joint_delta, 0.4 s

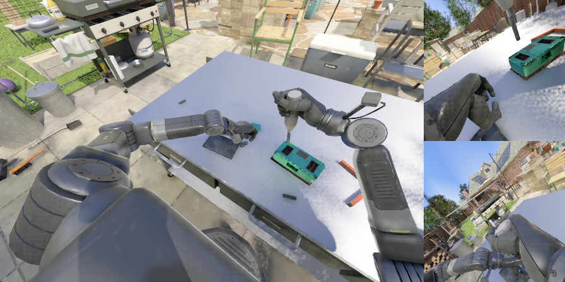R joints 49 12 -39 91 94 -47 30, 468 128 288, -47 86 -19, 85 50 16, 0, tips 37 63 103, 20 35 73, 5 33 73, -9 28 70, -21 27 69. L joints 38 52 -53 106 47 -38 32, 502 170 31, 10 -29 -95, -92 34 -21, 3, tips 18 -34 106, 18 -60 108, 6 -44 74, -10 -40 66, -21 -39 59. Torso joints 266. Base. Head 36 50. Camera 86 47 587, 48 38 -79, 58 -81 -4

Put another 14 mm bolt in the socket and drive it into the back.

R563517563452557465565500t498511494i501509478m500509481r498512481l499513477 L422486568616262227792500t500500500i500500500m500500500r500500500l500500499 B500500500
